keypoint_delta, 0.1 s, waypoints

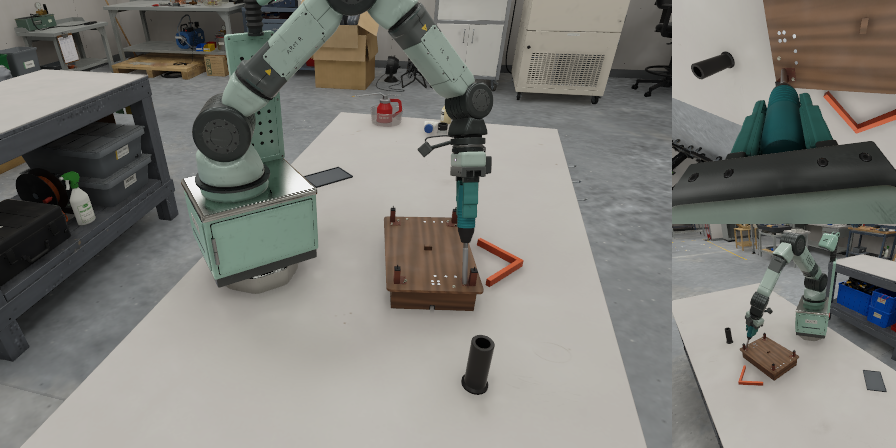R 266 485 838, 0 92 -40, 0 40 92, 36. Camera 697, -1 52 85, 100 2 0

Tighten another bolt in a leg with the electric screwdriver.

R500492499500514534500485467
